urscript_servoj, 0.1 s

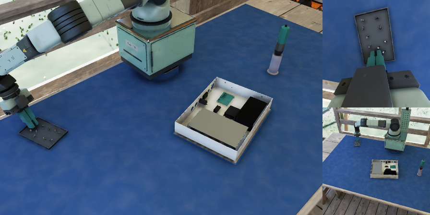R joints 75 85 -53 71 -100 -81 19, -30 -574 21, 40 14 -91, 32 -95 0, 6. Camera 876 -760 830, -55 49 -68, 67 74 0
servoj([1.3110, 1.4855, -0.9181, 1.2334, -1.7472, -1.4057, 0.3392])
rq_move(238)

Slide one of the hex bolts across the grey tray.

rq_move(222)
